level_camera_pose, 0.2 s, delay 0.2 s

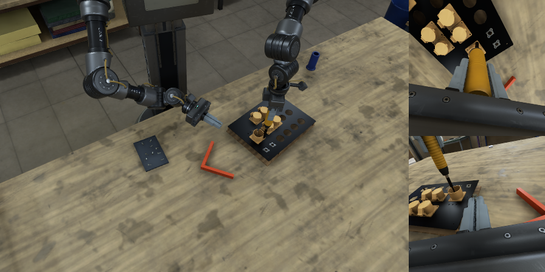R 81 942 763, 84 18 -51, -52 0 -85, 2. L 268 859 753, 0 100 0, -12 0 -99, 30. Base. Camera 1047, 2 80 60, 100 -3 0
R520736441584518449448500415002 L567715438500600500488500401030 B500500500

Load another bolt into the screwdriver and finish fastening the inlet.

R520736441584518449448500414000 L567715439500600500488500401000
